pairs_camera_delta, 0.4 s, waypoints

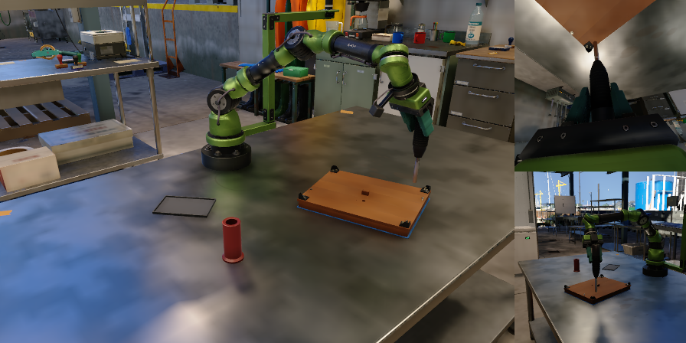R 418 -113 1048, 50 65 58, -49 -34 80, 38. Camera 534, -2 -91 -40

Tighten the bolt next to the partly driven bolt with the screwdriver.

position x=+28 y=+3 z=-8 rotation rx=+0.1 ry=+0.0 rz=-0.2 grip=-10
